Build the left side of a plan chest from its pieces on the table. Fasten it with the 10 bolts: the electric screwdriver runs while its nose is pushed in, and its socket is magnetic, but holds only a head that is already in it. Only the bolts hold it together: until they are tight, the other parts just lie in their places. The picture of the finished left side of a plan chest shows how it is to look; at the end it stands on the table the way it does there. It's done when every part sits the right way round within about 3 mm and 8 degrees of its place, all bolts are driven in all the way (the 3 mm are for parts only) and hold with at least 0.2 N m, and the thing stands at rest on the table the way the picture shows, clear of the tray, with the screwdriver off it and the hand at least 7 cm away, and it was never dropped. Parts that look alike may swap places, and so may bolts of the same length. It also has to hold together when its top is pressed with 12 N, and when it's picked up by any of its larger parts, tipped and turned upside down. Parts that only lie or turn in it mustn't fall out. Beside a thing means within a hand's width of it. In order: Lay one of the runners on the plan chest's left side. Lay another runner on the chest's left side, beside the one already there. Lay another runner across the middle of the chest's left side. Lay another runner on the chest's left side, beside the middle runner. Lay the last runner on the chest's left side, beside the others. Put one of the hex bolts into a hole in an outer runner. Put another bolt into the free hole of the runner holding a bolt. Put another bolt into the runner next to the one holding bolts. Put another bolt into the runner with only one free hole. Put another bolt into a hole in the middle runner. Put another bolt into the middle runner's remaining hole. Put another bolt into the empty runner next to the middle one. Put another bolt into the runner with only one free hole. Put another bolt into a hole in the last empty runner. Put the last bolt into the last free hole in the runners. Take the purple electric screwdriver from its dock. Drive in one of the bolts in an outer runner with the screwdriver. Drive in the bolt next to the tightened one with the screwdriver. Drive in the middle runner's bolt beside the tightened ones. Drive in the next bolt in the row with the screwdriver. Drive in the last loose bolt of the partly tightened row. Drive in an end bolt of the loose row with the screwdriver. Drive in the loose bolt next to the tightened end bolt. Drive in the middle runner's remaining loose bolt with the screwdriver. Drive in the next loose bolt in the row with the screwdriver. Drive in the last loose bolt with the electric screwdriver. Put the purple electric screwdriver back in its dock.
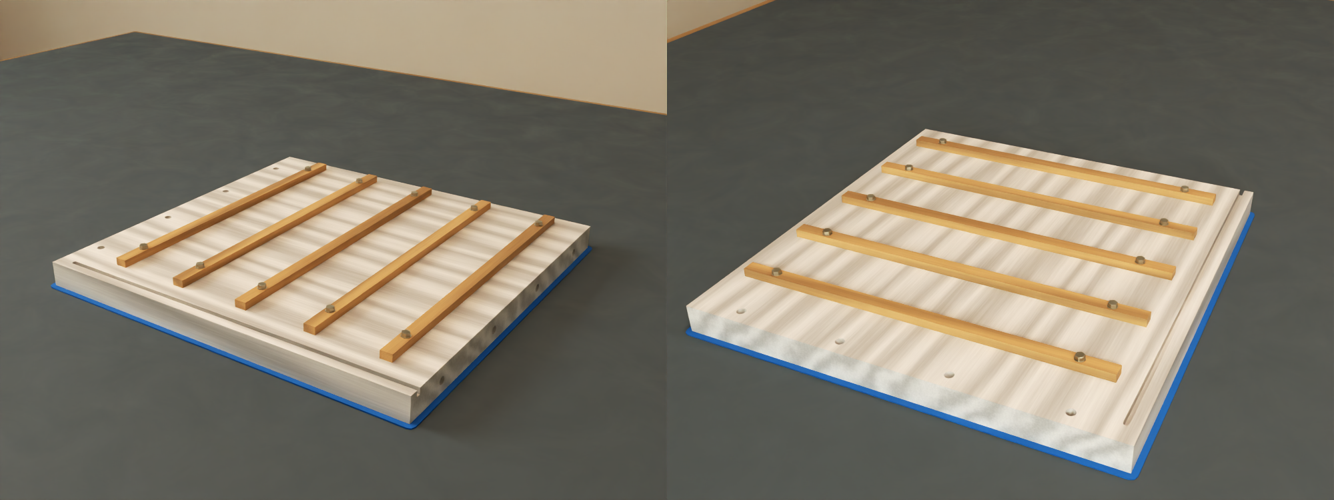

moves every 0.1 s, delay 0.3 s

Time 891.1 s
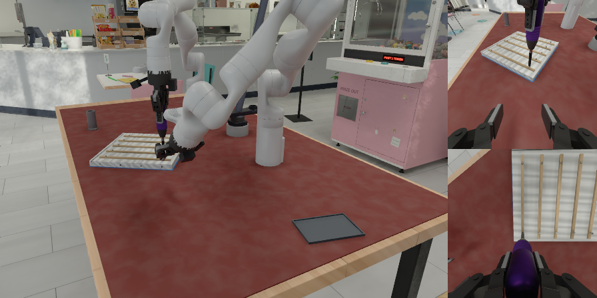C521 R452578523501600501515499599034e459482599 L463596482462563568589504545060e548493445

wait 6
R500500500
R500503500
R499506500
R499507499
R499509499
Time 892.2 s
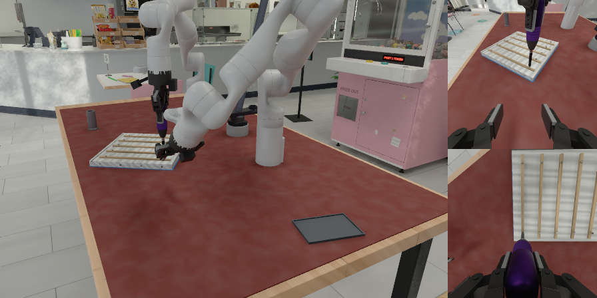C521 R452579523501600500515499599034e459482599 L463596482462563568589504545060e548493445

R499509500
R499508500
hold
R500509500
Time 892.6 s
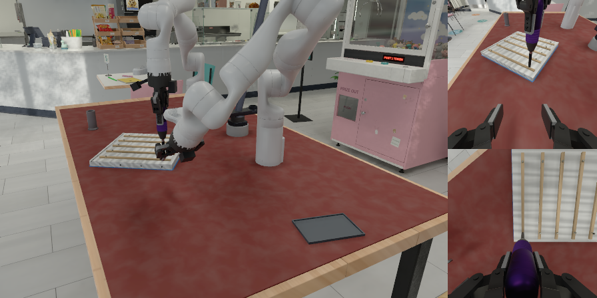C521 R452580523501600501515499599034e458483599 L463596482462563568589504545060e548493445

hold
R500508500
hold
R500509500
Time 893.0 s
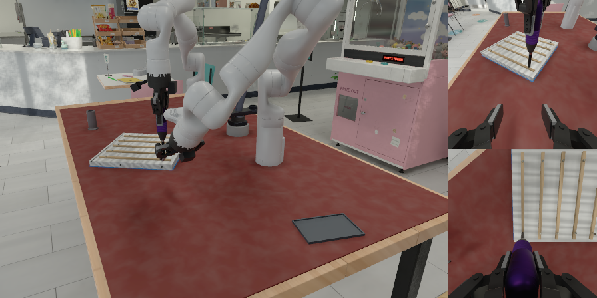C521 R452580523501600501515499599034e458483599 L463596482462563568589504545060e548493445

hold
R500509501
R500510501
hold
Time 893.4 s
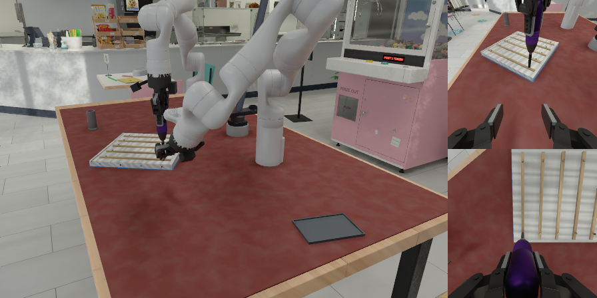C521 R452581523501600501515499599034e458483598 L463596482462563568589504545060e548493445

hold
hold
hold
R500510500
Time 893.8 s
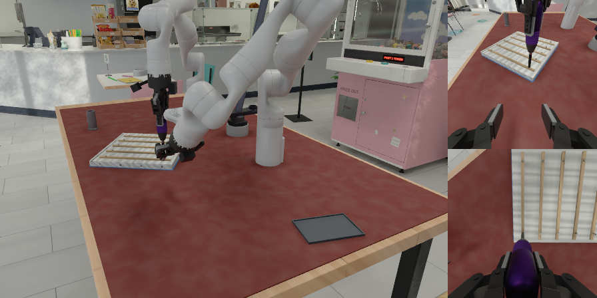C521 R452581523501600501515499599034e458483599 L463596482462563568589504545060e548493445

hold
hold
hold
hold
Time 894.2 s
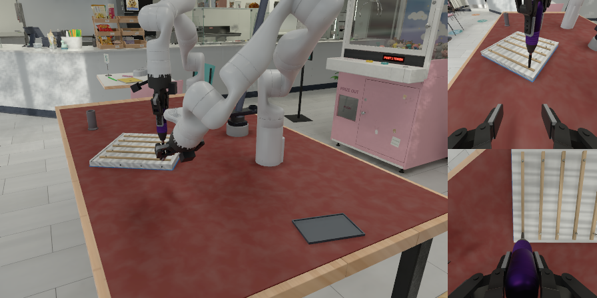C521 R452581523501600501515499599034e458483598 L463596482462563568589504545060e548493445

hold
hold
R500510500
hold
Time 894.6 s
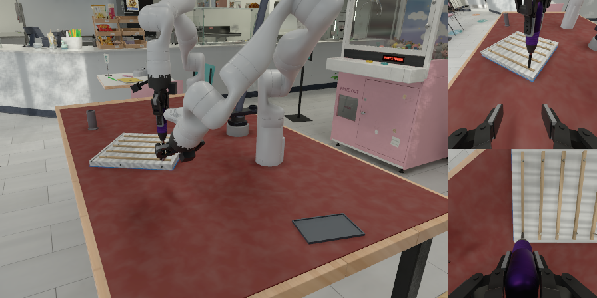C521 R452581523501600501515499599034e458483598 L463596482462563568589504545060e548493445

hold
R500510501
hold
hold
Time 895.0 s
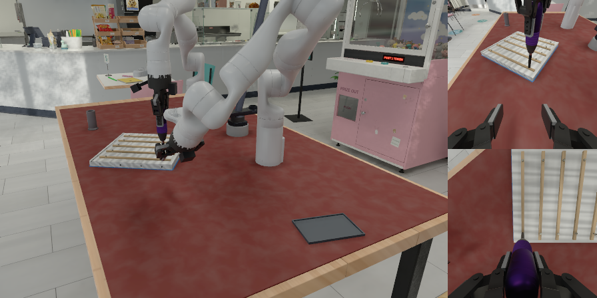C521 R452581523501600501515499599034e459483598 L463596482462563568589504545060e548493445

R500510500
hold
R500511500
hold
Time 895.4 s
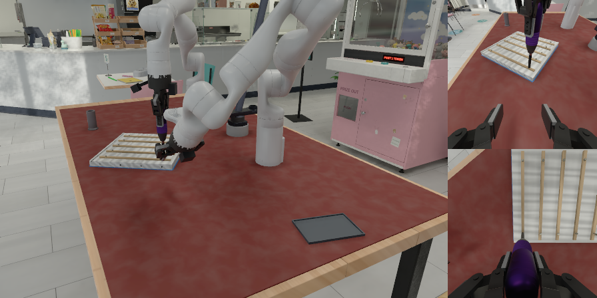C521 R452581523501600501515499599034e459483598 L463596482462563568589504545060e548493445

hold
hold
hold
hold
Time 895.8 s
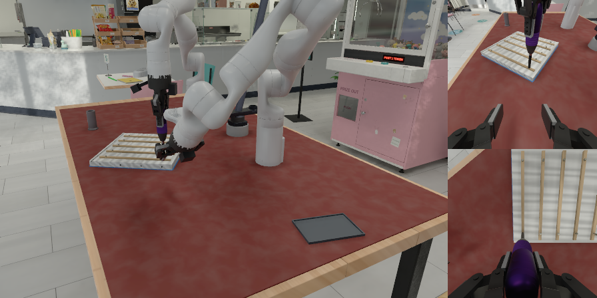C521 R452581523501600501515499599034e459483598 L463596482462563568589504545060e548493445

hold
hold
hold
hold
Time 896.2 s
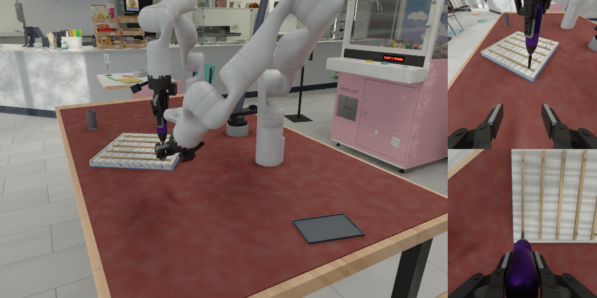C521 R452582523501600501515499599034e459483598 L463596482462563568589504545060e548493445

hold
hold
hold
hold
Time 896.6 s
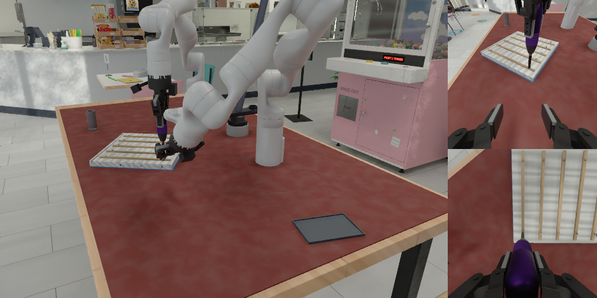C521 R452582523501600501515499599035e459483598 L463596482462563568589504545060e548493445

hold
hold
hold
hold
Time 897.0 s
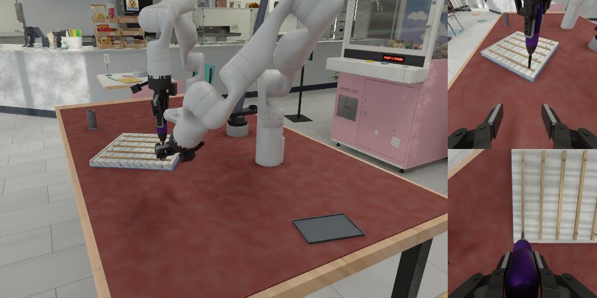C521 R452582523501600501515499599035e459483598 L463596482462563568589504545060e548493445

hold
hold
hold
hold
R499507501
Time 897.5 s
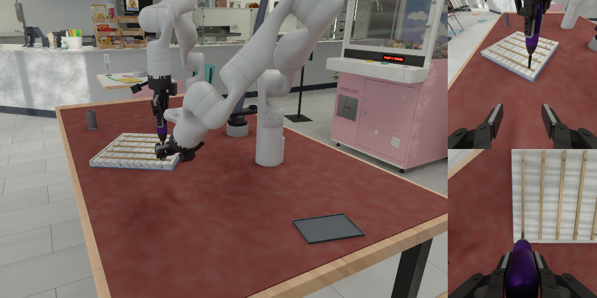C521 R452582523501600501515499599035e459483598 L463596482462563568589504545060e548493445

R499503501
R500500501
R500499500
R500498500
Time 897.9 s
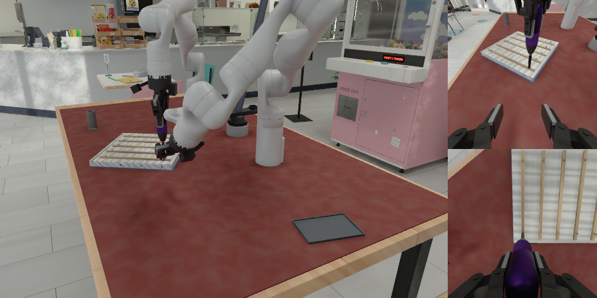C521 R452582523501600501515499599035e459483598 L463596482462563568589504545060e548493445

R500496499
R500493500
R500489500
R500488501
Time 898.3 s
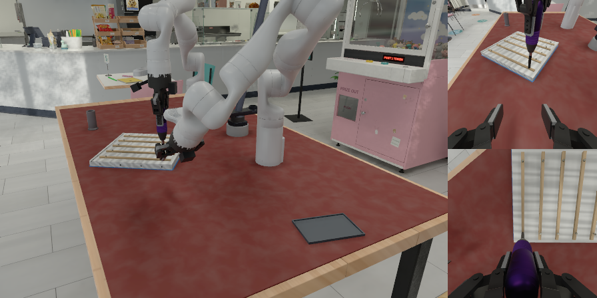C521 R452581523501600501515499599035e459483599 L463596482462563568589504545060e548493445

R500491502
R502493511
R504490521
R506493527
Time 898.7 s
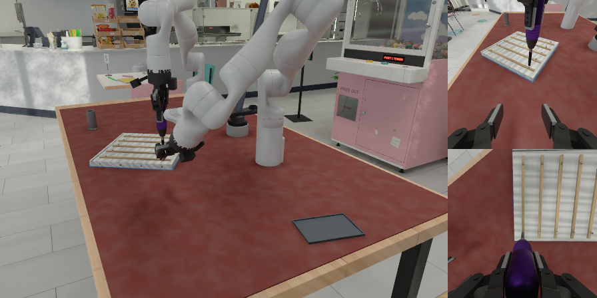C521 R452577523501600501515499599035e459481600 L463596482462563568589504545060e548493445

R506496529
R505500524
R504501514
R503502506
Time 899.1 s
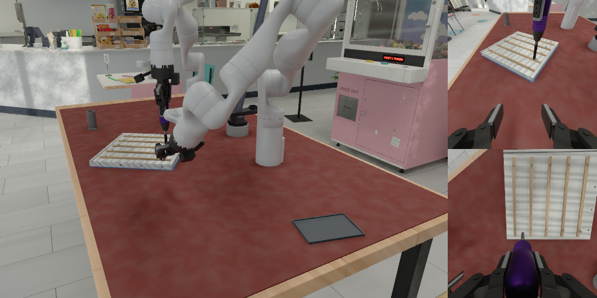C521 R454575532501600500515500599035e460475606 L463596482462563568589504545060e548493445

hold
hold
hold
hold
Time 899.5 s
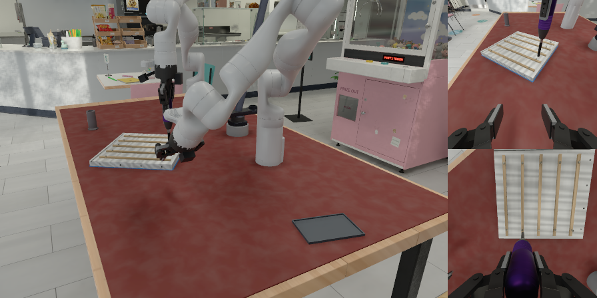C521 R455576538501600500515499599035e461470611 L463596482462563568589504545060e548493445

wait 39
R499499500
R497501500
R495502500
R496504500499500499500
R497504500
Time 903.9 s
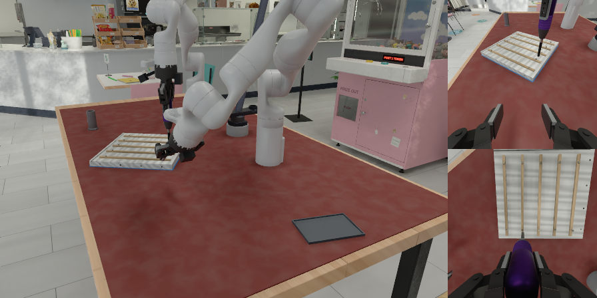C521 R455576537501600500515499599035e461470611 L463596482462563568589504545060e548493445

R499503500
hold
R500500500
hold
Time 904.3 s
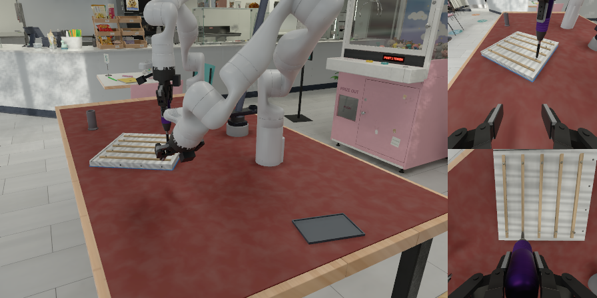C521 R453578538502600500515500599035e459470611 L463596482462563568589504545060e548493445

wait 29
R499499500
hold
R498499500
R499499500
hold
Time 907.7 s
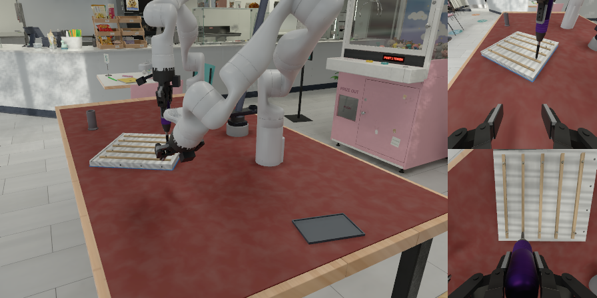C521 R453578538502600500515500599035e459470611 L463596482462563568589504545060e548493445

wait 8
R500499500500500499500
hold
R500499500500500499500
hold
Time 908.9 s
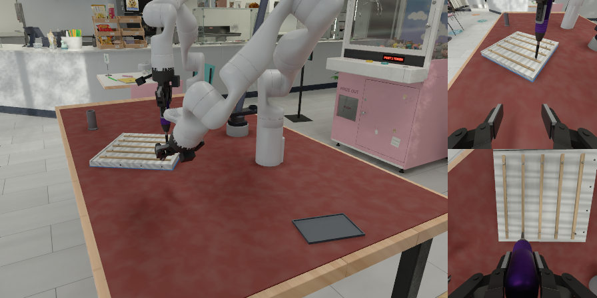C521 R453578538502600500515500599035e459470611 L463596482462563568589504545060e548493445

hold
hold
hold
hold
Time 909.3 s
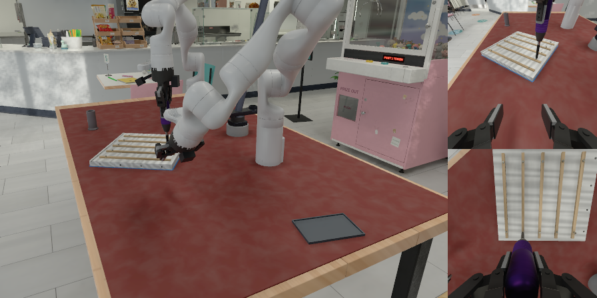C521 R453578538503600500515500599035e459471611 L463596482462563568589504545060e548493445

hold
hold
hold
hold
hold
hold
R499499500
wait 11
R500501500
R500504500
R500506500
R500506500
R500507500
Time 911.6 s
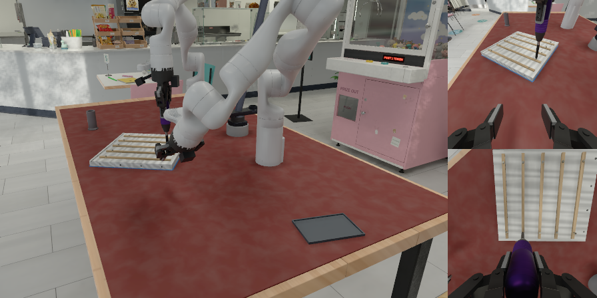C521 R453578538503600500515500599035e458471611 L463596482462563568589504545060e548493445

R500507500
R500507500
R500507500
hold
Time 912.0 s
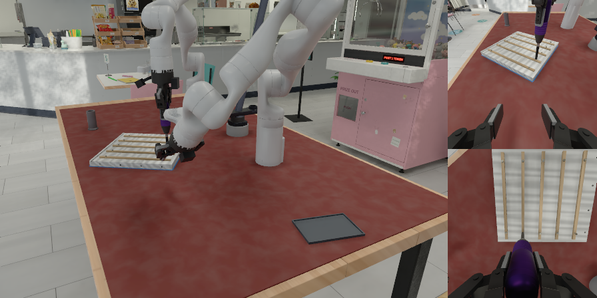C521 R453580537503600500515500599035e458471610 L463596482462563568589504545060e548493445

R500507500
R500508500
hold
R500508500
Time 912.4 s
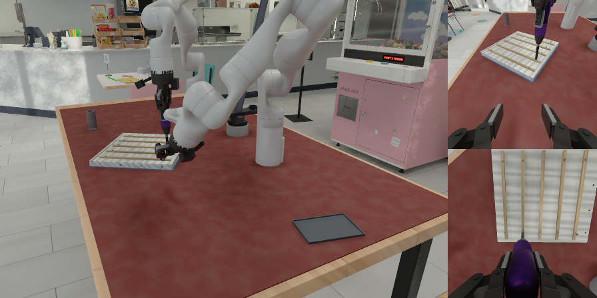C521 R453580537503600500515499599035e458472610 L463596482462563568589504545060e548493445

hold
hold
R500509500
hold
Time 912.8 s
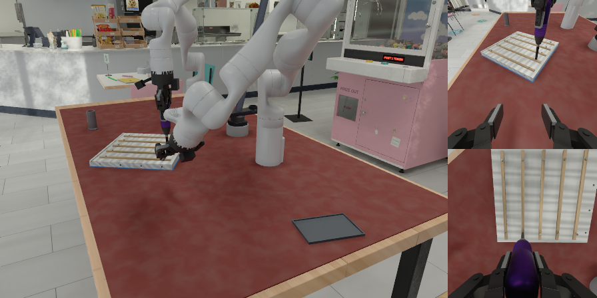C521 R453581537503600500515499599035e458472610 L463596482462563568589504545060e548493445

hold
hold
hold
hold
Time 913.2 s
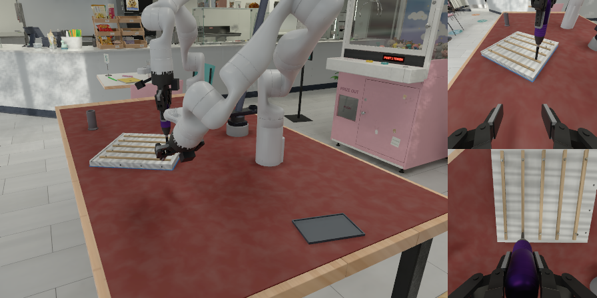C521 R453581537503600500515499599035e458472610 L463596482462563568589504545060e548493445

R500509500
hold
hold
R500509501
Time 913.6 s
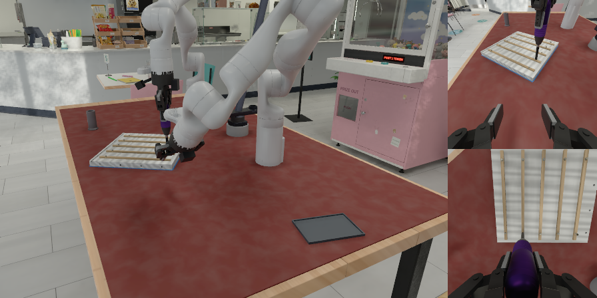C521 R453581537503600500515499599035e458472610 L463596482462563568589504545060e548493445

hold
hold
R500509500
hold
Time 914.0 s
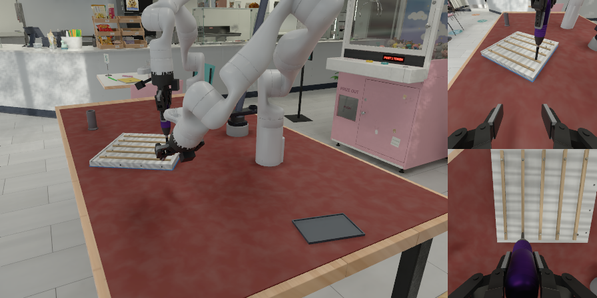C521 R453581537503600500515499599035e458472610 L463596482462563568589504545060e548493445

hold
hold
R500509501
hold
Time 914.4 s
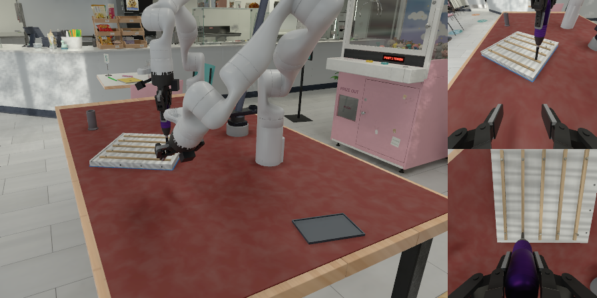C521 R453581537503600500515499599035e458472609 L463596482462563568589504545060e548493445

hold
hold
hold
hold
